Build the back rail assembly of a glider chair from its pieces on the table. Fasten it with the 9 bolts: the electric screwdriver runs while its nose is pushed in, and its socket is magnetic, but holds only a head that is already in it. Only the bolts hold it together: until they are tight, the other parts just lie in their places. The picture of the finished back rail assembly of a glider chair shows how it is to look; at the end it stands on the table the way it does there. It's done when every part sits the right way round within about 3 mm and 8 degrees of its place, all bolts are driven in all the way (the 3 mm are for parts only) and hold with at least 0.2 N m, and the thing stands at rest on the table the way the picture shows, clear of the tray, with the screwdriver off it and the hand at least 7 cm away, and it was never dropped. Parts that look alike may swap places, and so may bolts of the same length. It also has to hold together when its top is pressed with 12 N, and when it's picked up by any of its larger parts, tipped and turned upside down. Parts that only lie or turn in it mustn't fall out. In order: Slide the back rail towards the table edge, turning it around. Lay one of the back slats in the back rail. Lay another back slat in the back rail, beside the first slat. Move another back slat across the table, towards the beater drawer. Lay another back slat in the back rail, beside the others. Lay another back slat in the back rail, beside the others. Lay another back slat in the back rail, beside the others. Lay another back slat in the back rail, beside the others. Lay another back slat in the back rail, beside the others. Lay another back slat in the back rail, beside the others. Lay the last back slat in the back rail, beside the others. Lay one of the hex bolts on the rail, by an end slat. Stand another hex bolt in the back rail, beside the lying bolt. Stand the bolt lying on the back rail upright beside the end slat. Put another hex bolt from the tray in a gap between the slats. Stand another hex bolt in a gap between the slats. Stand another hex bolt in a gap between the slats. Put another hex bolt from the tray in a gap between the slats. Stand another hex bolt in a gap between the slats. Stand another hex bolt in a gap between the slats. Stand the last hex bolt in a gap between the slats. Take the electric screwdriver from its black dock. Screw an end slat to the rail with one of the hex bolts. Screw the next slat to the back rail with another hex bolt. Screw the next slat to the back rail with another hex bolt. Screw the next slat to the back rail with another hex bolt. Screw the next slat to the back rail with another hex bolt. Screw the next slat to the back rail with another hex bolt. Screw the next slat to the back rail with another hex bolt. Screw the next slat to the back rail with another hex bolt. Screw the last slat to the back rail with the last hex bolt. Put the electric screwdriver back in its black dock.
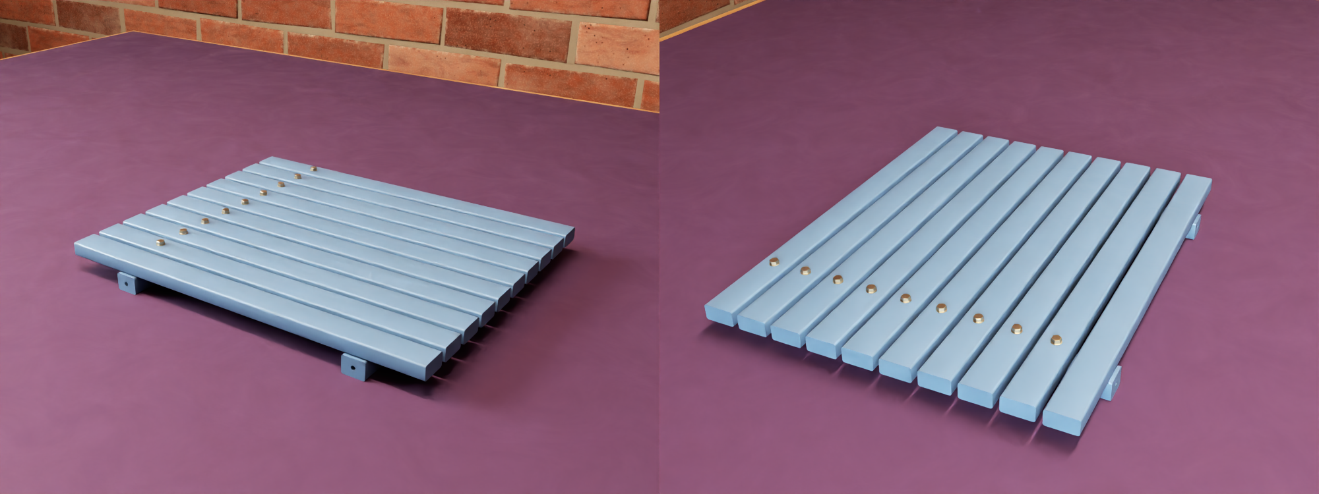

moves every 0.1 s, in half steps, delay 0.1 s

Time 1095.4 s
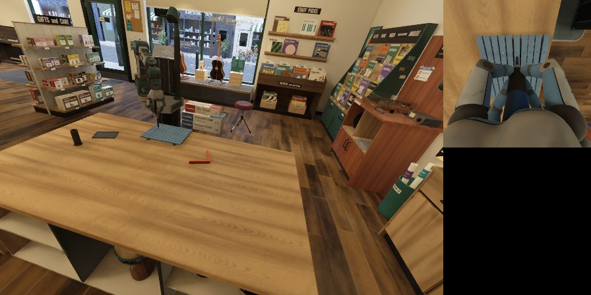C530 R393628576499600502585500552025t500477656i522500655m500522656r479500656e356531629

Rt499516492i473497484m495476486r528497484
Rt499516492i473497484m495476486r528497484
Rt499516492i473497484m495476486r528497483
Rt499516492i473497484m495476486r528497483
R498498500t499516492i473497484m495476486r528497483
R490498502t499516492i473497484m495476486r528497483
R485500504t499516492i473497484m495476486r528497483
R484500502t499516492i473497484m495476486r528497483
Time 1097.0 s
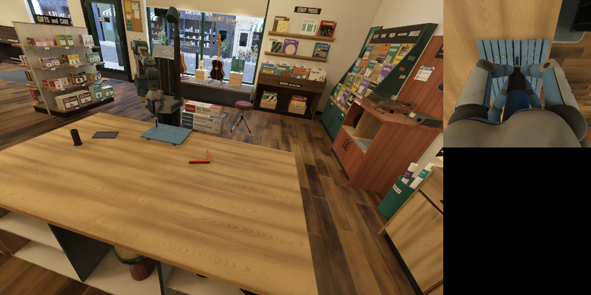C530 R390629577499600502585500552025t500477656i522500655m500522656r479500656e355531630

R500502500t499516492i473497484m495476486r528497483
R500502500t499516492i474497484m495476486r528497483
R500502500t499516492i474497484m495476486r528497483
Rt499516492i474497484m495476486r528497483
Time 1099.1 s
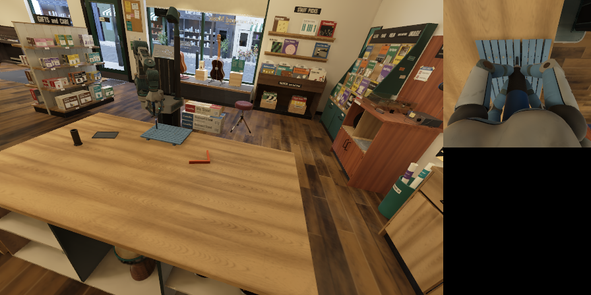C530 R390631576499600502585500552025t500477656i523500655m500522656r479500656e356532628

R500506500t499516492i474497484m495476486r528497483
Rt499516492i474497484m495476486r528497483
R500506500t499516492i474497484m495476486r528497483
Rt499516492i474497484m495476486r528497483
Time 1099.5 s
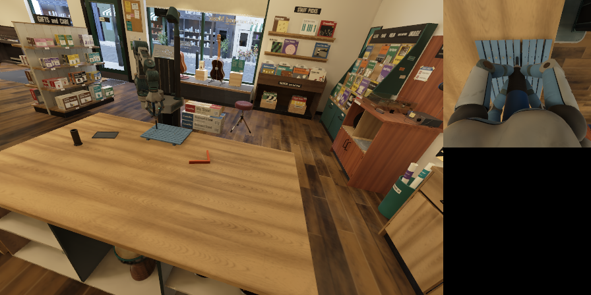C530 R390632576499600502585500552025t500477656i523500655m500522656r479500656e356532628

R500506502t499516492i474497484m495476486r528497483
Rt499516492i474497484m495476486r528497483
R498506500t499516492i474497484m495476486r528497483
R498508500t499516492i474497484m495476486r528497483
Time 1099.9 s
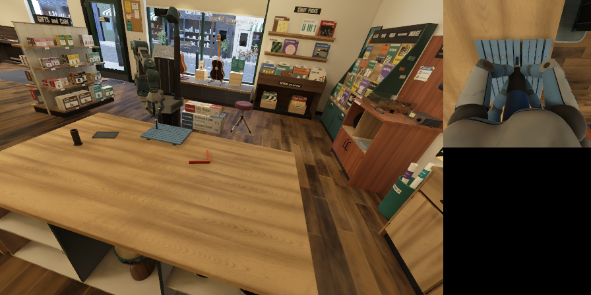C530 R390632576499600501585500552025t500477656i522500655m500522656r479500656e356532628

Rt499516492i474497484m495476486r528497483
Rt499516492i474497484m495476486r528497483
Rt499516492i474497484m495476486r528497483
R499508502t499516492i474497484m495476486r528497483
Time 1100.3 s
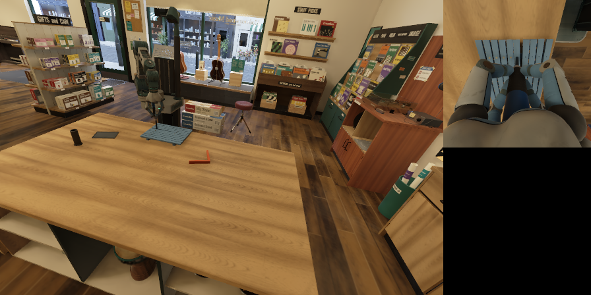C530 R390633576499600501585500552025t500477656i522500655m500522656r479500656e356532628

Rt499516492i474497484m495476486r528497483
Rt499516492i474497484m495476486r528497483
Rt499516492i474497484m495476486r528497483
Rt499516492i474497484m495476486r528497483
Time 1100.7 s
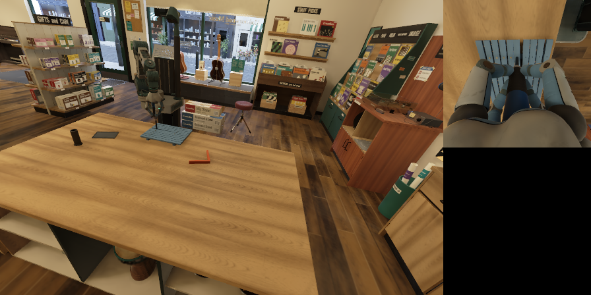C530 R390633576499600501585500552025t500477656i522500655m500522656r479500656e356532628

R500508502t499516492i474497484m495476486r528497483
Rt499516492i474497484m495476486r528497483
Rt499516492i474497484m495476486r528497483
R499508502t499516492i474497484m495476486r528497483
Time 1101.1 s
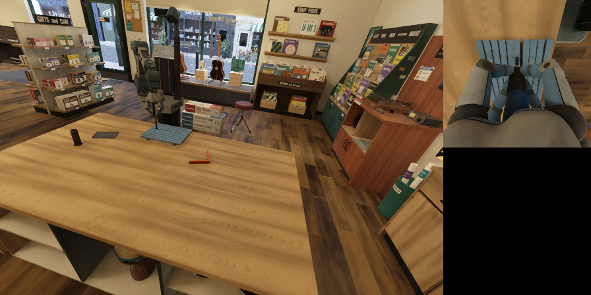C530 R390633576499600501585500552025t500477656i522500655m500522656r479500656e356532628

Rt499516492i474497484m495476486r528497483
Rt499516492i474497484m495476486r528497483
Rt499516492i474497484m495476486r528497483
Rt499516492i474497484m495476486r527497483
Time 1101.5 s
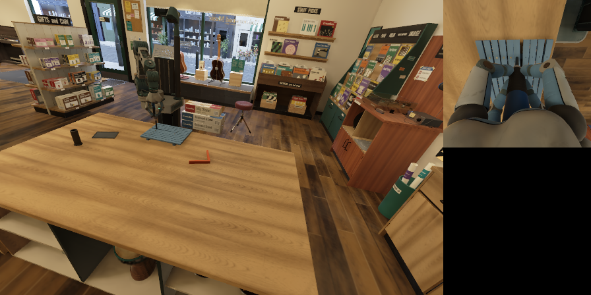C530 R390633576499600501585500552025t500477656i522500655m500522656r479500656e356532628

Rt499516492i474497484m495476486r528497483
Rt499516492i474497484m495476486r527497483
Rt499516492i474497485m495476486r527497484
Rt499516492i474497485m495476486r527497484
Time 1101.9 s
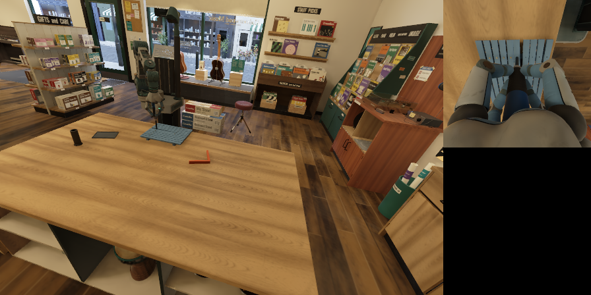C530 R390633576499600501585500552025t500477656i522500655m500522656r479500656e356532628

Rt499516492i474497485m495476486r527497484
Rt499516492i474497484m495476486r528497483
Rt499516492i474497485m495476486r527497484
Rt499516492i474497485m495476486r527497484
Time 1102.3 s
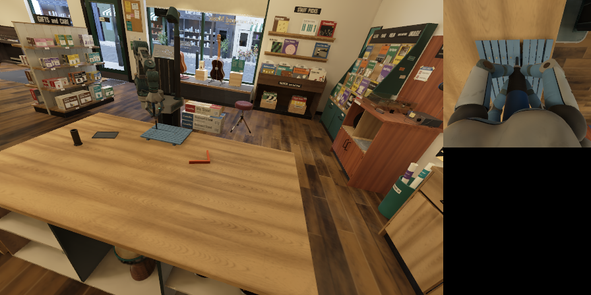C530 R390633576499600501585500552025t500477656i522500655m500522656r479500656e356532628

Rt499516492i474497485m495476486r527497484
Rt499516492i474497484m495476486r528497483
Rt499516492i474497485m495476486r527497484
R499498502t499516492i474497485m495476486r527497484
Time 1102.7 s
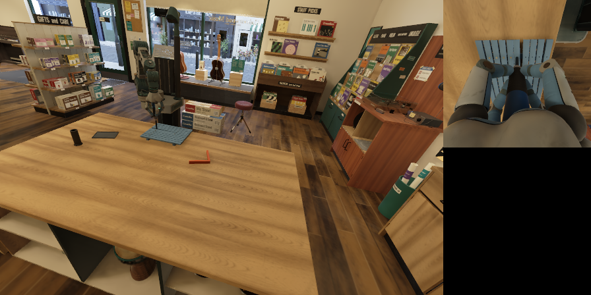C530 R390633576499600501585500552025t500477656i522500655m500522656r479500656e356532628

R499488502t499516492i474497485m495476486r527497484
R500488502t499516492i474497485m495476486r528497484
R500490502t499516492i474497485m495476486r528497483
Rt499516492i474497485m495476486r528497483
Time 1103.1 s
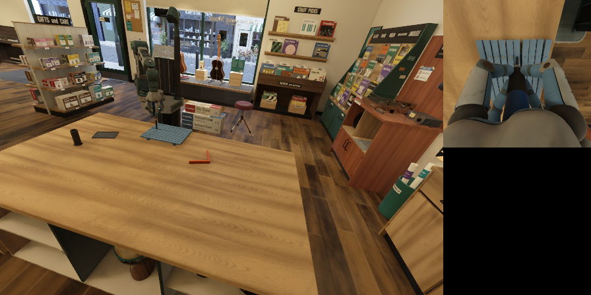C530 R390631576499600501585500552025t500477656i523500655m500522656r478500656e355532629

Rt499516492i474497485m495476486r528497483
Rt499516492i474497485m494476486r528497483
Rt499516492i474497485m494476486r528497483
Rt499516492i474497485m494476486r528497483
Rt499516492i474497485m494476486r528497483
Rt499516492i474497485m494476486r528497483
Rt499516492i474497485m494476486r529497483
Rt499516492i474497485m494476486r529497483
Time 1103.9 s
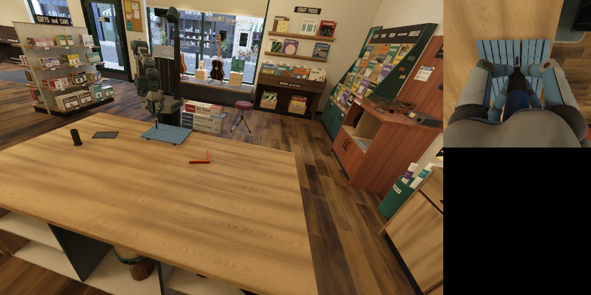C530 R390631577499600502585500552025t500477656i523500655m500522656r479500656e355531629

Rt499516492i474497485m494476486r529497483
Rt499516492i474497485m494476486r529497483
Rt499516492i474497485m494476486r529497483
Rt499516492i474497485m494476486r529497483
Rt499516492i474497485m494476486r529497483
Rt499516492i474497485m494476486r529497483
R500502500t499516492i474497485m494476486r529497483
R500506500t499516492i474497485m494476486r529497483
R500506502t499516492i474497485m494476486r529497483
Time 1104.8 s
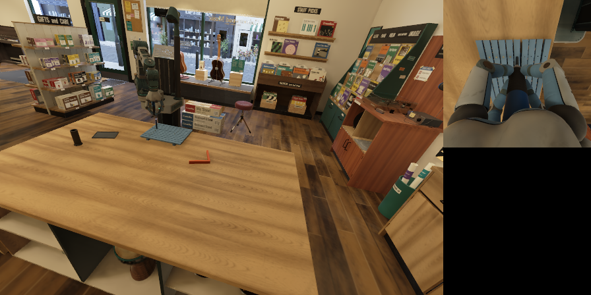C530 R390631577499600502585500552025t500477656i523500655m500522656r479500656e355532629

R500506502t499516492i474497485m494476486r529497483
R500506500t499516492i474497485m494476486r528497483
R500506500t499516492i474497485m494476486r528497483
R500506500t499516492i474497485m494476486r528497483
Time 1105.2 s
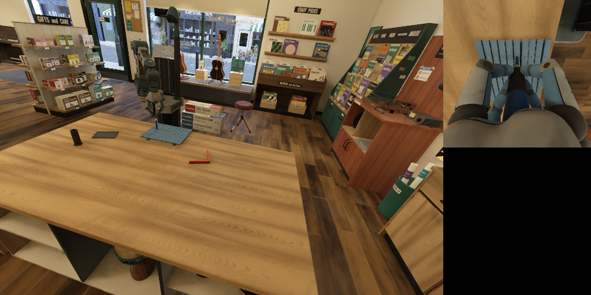C530 R390632577499600502585500552025t500477656i523500655m500522656r479500656e356532628

R500506500t499516492i474497485m494476486r529497482
Rt499516492i474497485m494476486r529497482
R500506500t499516492i474497485m494476486r528497483
R498508500t499516492i474497485m494476486r528497483
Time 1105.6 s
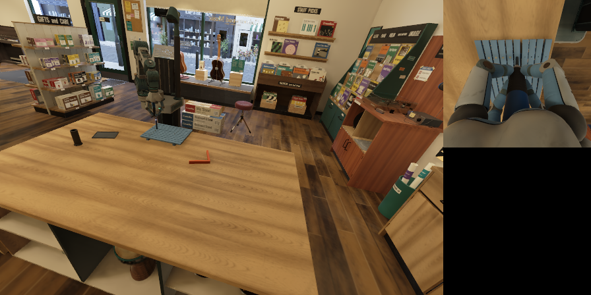C530 R390632577499600502585500552025t500477656i523500655m500522656r479500656e356532628

Rt499516492i474497485m494476486r528497483
Rt499516492i474497485m494476486r528497483
Rt499516492i474497485m494476486r528497483
R500506500t499516492i474497485m494476486r528497483
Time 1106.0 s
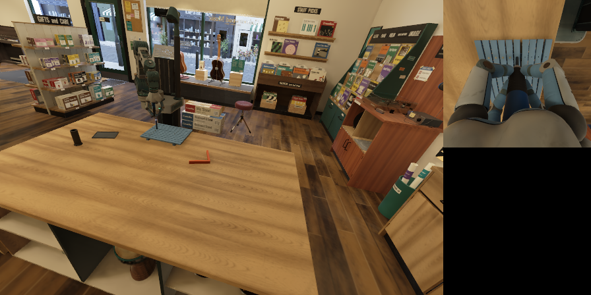C530 R390633577499600502585500552025t500477656i523500655m500522656r479500656e356532628

Rt499516492i474497485m494476486r528497483
R500508500t499516492i474497485m494476486r529497482
Rt499516492i474497485m494476486r529497482
Rt499516492i474497485m494476486r528497483
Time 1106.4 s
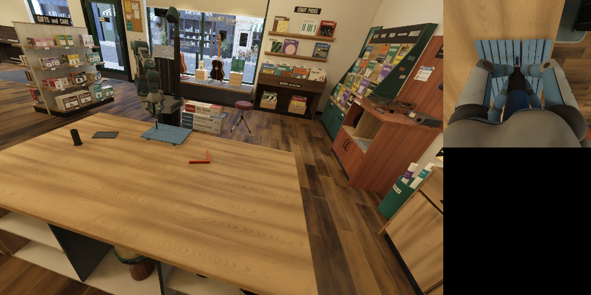C530 R390633577499600502585500552025t500477656i523500655m500522656r479500656e356532627

Rt499516492i474497485m494476486r528497483
Rt499516492i474497485m494476486r528497483
R498508500t499516492i474497485m494476486r528497483
Rt499516492i474497485m494476486r528497482
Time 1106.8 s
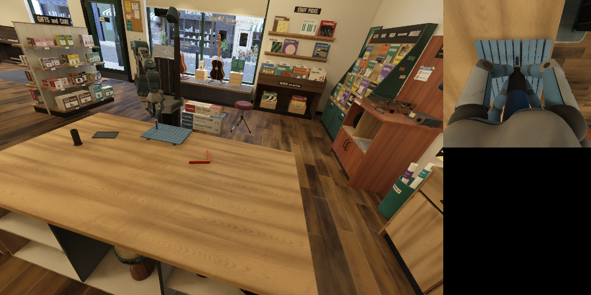C530 R390633577499600502585500552025t500477656i523500655m500522656r479500656e356532627

Rt499516492i474497485m494476486r528497483
Rt499516492i474497485m494476486r528497483
Rt499516492i474497485m494476486r527497483
Rt499516492i474497485m494476486r527497483
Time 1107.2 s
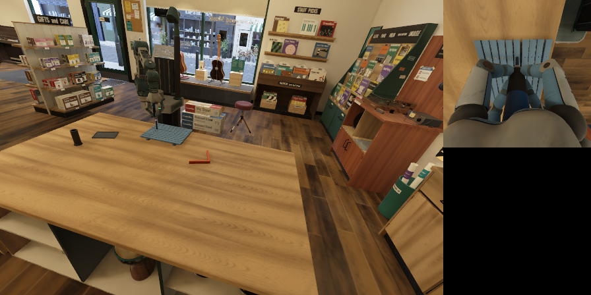C530 R390633577499600502585500552025t500477656i523500655m500522656r479500656e356532627

Rt499516492i474497485m494476486r528497483
Rt499516492i474497485m494476486r528497483
Rt499516492i474497485m494476486r528497483
Rt499516492i474497485m494476486r527497484
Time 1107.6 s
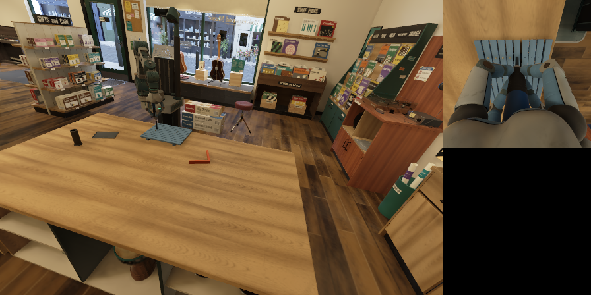C530 R390633577499600502585500552025t500477656i523500655m500522656r479500656e356532627

Rt499516492i474497485m494476486r527497484
Rt499516492i475497485m494476486r528497483
Rt499516492i475497485m494476486r528497483
Rt499516492i474497485m494476486r528497483
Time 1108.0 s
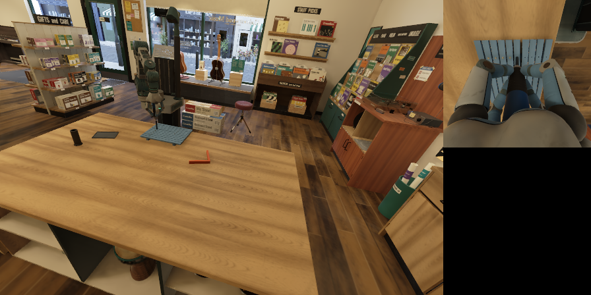C530 R390634577499600502585500552025t500477656i523500655m500522656r479500656e356532627

R500506500t499516492i474497485m494476486r527497483
Rt499516492i474497485m494476486r527497483
Rt499516492i475497485m494476486r528497483
Rt499516492i475497485m494476486r528497483
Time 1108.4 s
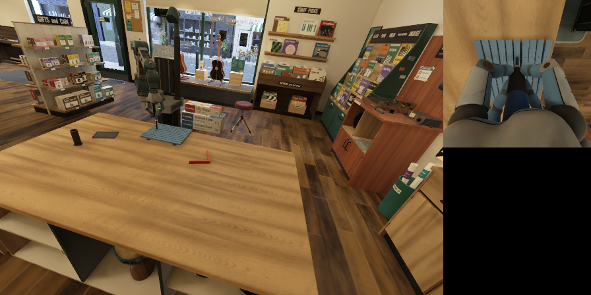C530 R390634576499600502585500552025t500477656i523500655m500522656r479500656e356532627

Rt499516492i474497485m494476486r528497483
R498506500t499516492i474497485m494476486r528497483
Rt499516492i474497485m494476486r528497483
R498508500t499516492i475497485m494476486r527497484
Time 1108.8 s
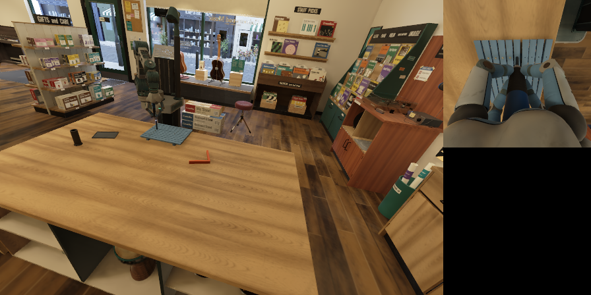C530 R390634577499600502585500552025t500477656i523500655m500522656r479500656e356532627

Rt499516492i475497485m494476486r527497484
Rt499516492i475497485m494476486r528497483
Rt499516492i475497485m494476486r528497483
Rt499516492i475497485m494476486r527497483
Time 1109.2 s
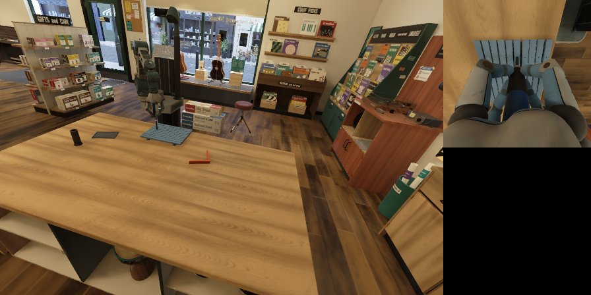C530 R390634577499600502585500552025t500477656i523500655m500522656r479500656e356532627

R498508500t499516492i475497485m494476486r527497484
Rt499516492i475497485m494476486r528497483
Rt499516492i475497485m494476486r528497483
Rt499516492i475497485m494476486r527497484
